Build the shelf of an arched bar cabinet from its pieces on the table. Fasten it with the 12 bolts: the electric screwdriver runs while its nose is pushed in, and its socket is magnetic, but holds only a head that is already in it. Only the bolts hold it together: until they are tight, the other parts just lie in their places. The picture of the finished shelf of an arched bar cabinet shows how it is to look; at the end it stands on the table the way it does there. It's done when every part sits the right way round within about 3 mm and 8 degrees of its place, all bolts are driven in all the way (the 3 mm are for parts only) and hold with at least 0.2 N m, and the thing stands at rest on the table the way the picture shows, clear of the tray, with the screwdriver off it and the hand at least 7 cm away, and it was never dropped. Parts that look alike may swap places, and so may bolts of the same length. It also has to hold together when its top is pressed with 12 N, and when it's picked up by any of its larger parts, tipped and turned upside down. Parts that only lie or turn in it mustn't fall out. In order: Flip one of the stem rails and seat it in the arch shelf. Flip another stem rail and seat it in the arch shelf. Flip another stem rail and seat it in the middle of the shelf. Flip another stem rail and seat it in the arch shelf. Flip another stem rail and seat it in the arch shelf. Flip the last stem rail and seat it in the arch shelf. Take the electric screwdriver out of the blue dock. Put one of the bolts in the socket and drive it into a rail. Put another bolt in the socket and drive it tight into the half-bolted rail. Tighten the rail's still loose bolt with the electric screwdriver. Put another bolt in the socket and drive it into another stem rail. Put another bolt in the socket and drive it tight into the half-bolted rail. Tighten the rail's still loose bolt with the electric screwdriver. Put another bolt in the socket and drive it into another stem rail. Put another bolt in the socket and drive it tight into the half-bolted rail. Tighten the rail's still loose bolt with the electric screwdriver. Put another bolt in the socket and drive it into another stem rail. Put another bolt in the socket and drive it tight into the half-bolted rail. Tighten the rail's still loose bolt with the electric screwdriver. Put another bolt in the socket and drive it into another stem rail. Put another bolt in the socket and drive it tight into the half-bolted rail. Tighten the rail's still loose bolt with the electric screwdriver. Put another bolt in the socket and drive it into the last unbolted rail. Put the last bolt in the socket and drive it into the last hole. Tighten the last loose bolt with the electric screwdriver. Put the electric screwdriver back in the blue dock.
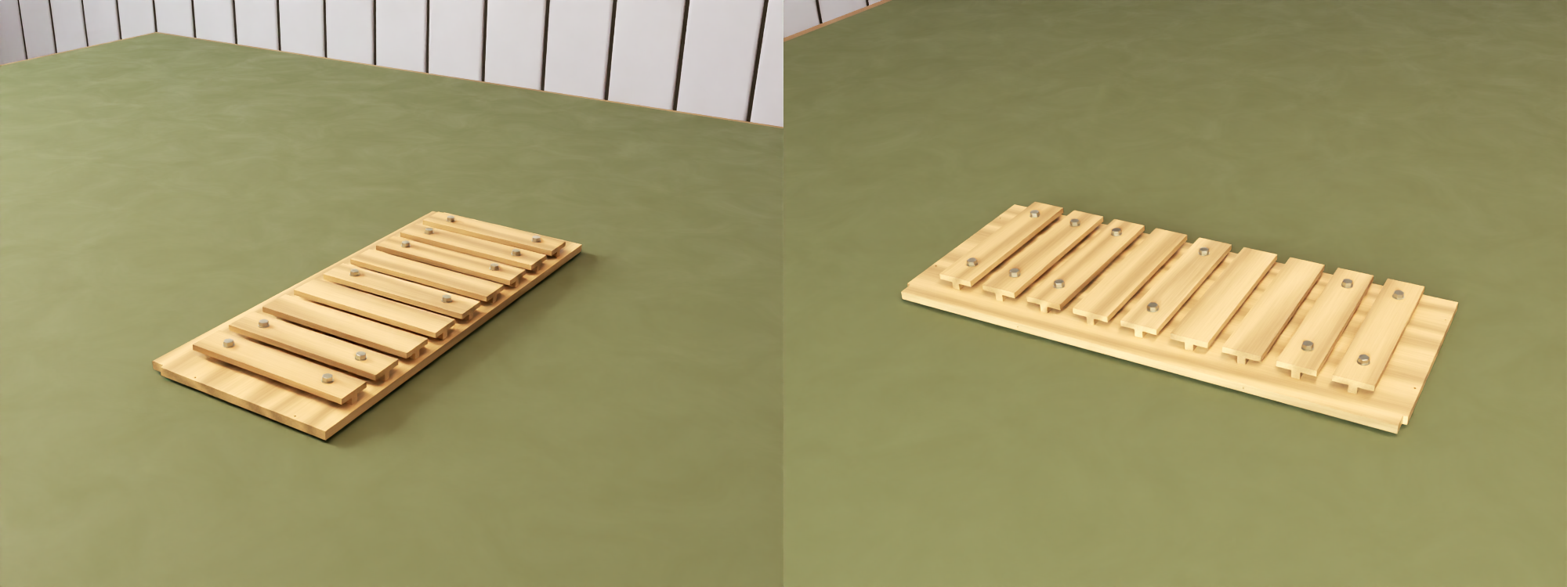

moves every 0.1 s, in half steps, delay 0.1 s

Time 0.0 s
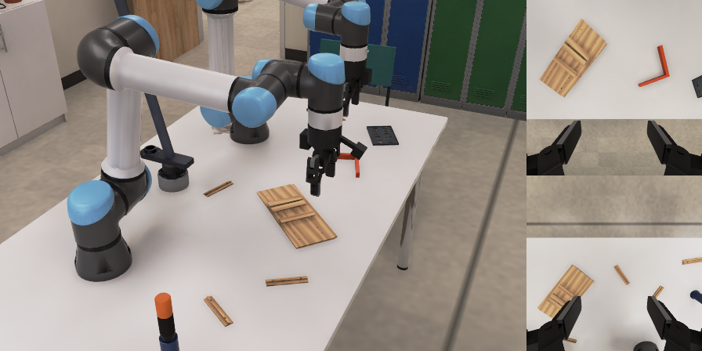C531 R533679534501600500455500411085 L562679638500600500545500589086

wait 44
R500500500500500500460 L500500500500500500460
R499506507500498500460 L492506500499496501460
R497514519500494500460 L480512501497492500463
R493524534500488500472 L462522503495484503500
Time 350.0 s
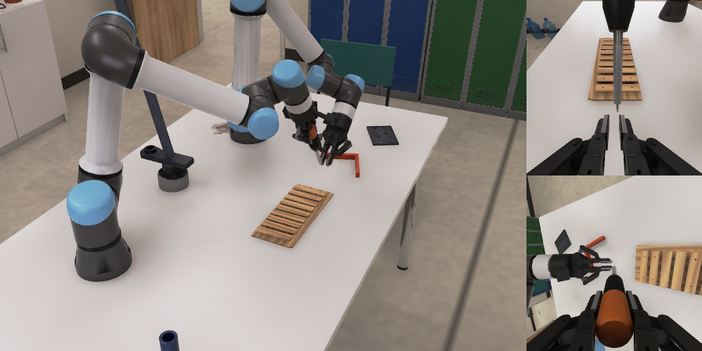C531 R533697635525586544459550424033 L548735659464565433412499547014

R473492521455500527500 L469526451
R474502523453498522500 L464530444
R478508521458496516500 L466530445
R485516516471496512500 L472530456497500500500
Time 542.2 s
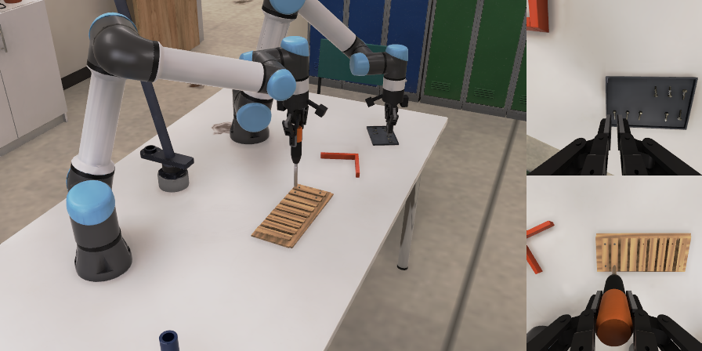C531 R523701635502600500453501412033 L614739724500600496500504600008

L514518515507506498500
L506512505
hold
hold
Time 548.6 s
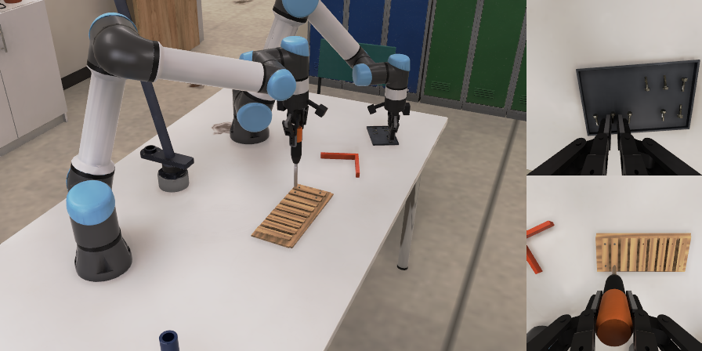C531 R523701635502600500453501412033 L616748728501600500506499600002

hold
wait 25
R503498500503500500500 L500500500
R513496501514502494500 L500494500
R526496501530504487500 L499486499
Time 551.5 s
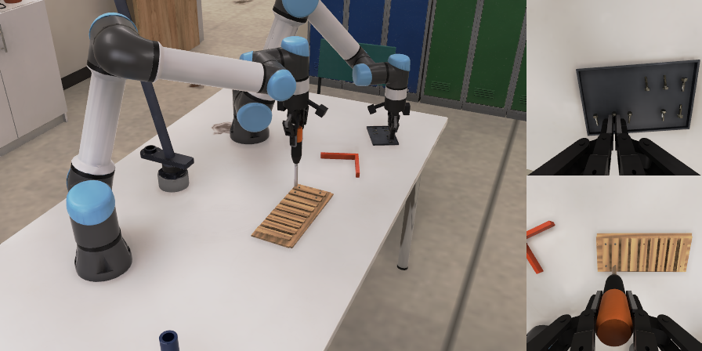C531 R523701635503600502453503412033 L616748728501600501506499600002

R541494505550504477500 L493476493499498501500
R551494506559502470500 L485472484495494503500
R544492505551498470500 L473474470489486506500
R531494501537496477500 L457482456484478509500
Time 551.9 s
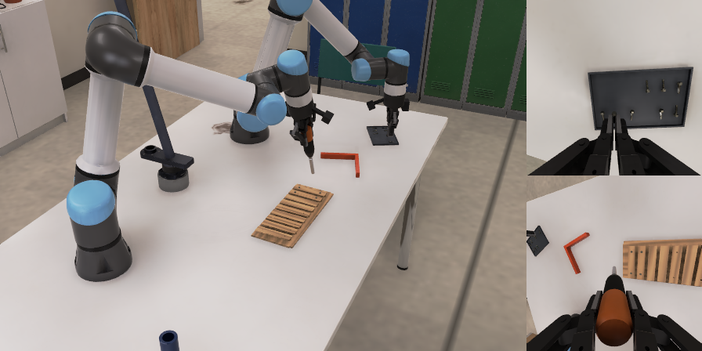C531 R532700636520592535455540420033 L614743726500600498503502600002

R517494502520498486500 L439490440478470513500
R506496500508500494500 L427498429475466516500
L424504423474464520500
L423504418474464523500
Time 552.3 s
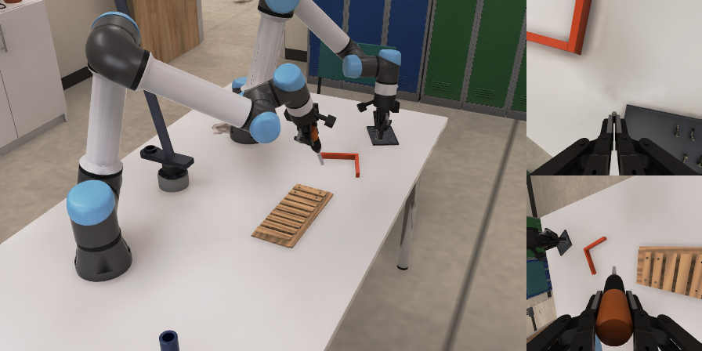C531 R535699636527584546461554425033 L600741713492598482479516596002

R500500500 L425502419476464524500
L426500420477462525500
L425500422477464528500
L423498421478466531500
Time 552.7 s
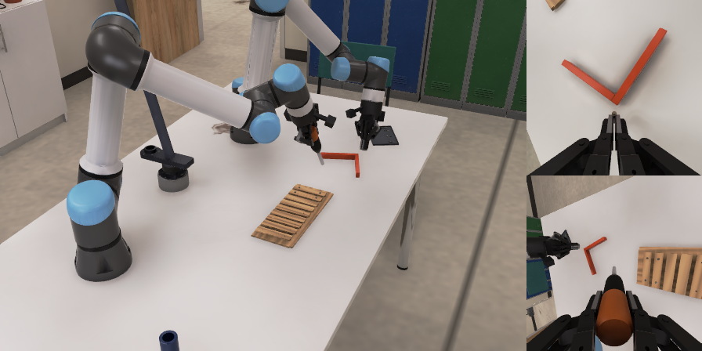C531 R535700636527584546461554425033 L584742696483591463450524583002

L422498419479466532500
L422500419481468534500
L421500421484470536500
L424498423484472536500
